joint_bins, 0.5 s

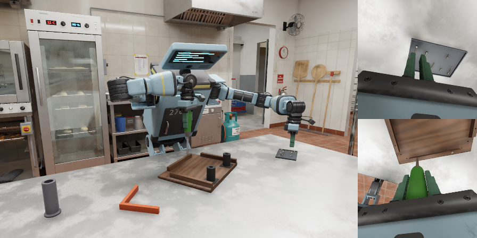R joints 129 39 -85 123 101 -96 52, 404 -140 191, 0 -1 -100, 54 -84 1, 34. L joints 98 57 -68 81 78 -91 -126, 563 426 46, -1 0 -100, 53 -85 0, 11. Torso joints 353. Base. Camera 1323 -665 421, -87 45 -19, 46 89 -1

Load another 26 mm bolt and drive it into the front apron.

127 128 127 128 127 129 128 55 128 128 128 128 128 128 128 26 128 128 128 128
